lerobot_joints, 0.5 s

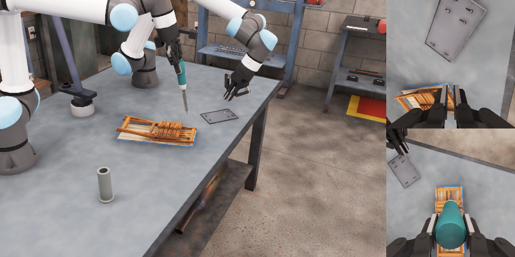R joints 31 4 95 118 90 14, 494 -1 321, 26 14 -96, 30 -95 -6, 34. L joints 3 30 80 84 79 85, 620 211 147, -43 -16 -89, 90 -14 -41, 8. Camera 1077 -1069 772, -38 78 -51, 89 45 3
{"right_j1.pos": 31.3, "right_j2.pos": 4.4, "right_j3.pos": 95.5, "right_j4.pos": 117.8, "right_j5.pos": 90.4, "right_j6.pos": 14.1, "right_grip.pos": 40, "left_j1.pos": 3.1, "left_j2.pos": 29.6, "left_j3.pos": 79.8, "left_j4.pos": 84.4, "left_j5.pos": 79.4, "left_j6.pos": 84.5, "left_grip.pos": 9}

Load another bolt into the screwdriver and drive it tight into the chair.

{"right_j1.pos": 28.5, "right_j2.pos": 7.1, "right_j3.pos": 97.2, "right_j4.pos": 113.6, "right_j5.pos": 89.7, "right_j6.pos": 3.2, "right_grip.pos": 0, "left_j1.pos": 2.3, "left_j2.pos": 23.6, "left_j3.pos": 93.8, "left_j4.pos": 101.6, "left_j5.pos": 89.3, "left_j6.pos": 123.1, "left_grip.pos": 11}
